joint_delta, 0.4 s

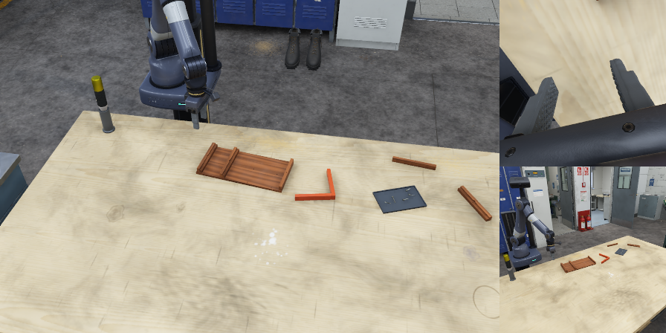R joints -36 28 104 0 48 -46, 363 217 86, 0 0 -100, 99 -14 0, 56. Torso joints 430. Base. Camera 1852 717 1256, -73 -16 -67, -19 98 -2

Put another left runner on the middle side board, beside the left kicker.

B500592499
